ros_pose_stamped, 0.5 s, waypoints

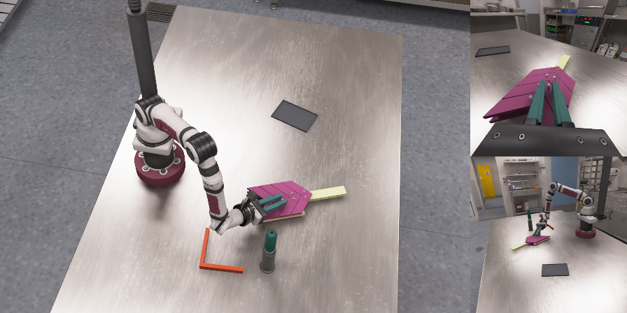R 424 -85 49, 65 68 -34, 71 -70 -7, 14. Camera 445 -1022 1514, -11 59 -80, 98 19 1
pose: {position: {x: 0.4236, y: -0.0848, z: 0.0487}, orientation: {x: -0.762, y: -0.295, z: -0.521, w: 0.246}}
gripper: {position: 0.0137}

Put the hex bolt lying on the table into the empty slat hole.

pose: {position: {x: 0.4221, y: -0.0872, z: 0.0507}, orientation: {x: -0.758, y: -0.313, z: -0.528, w: 0.221}}
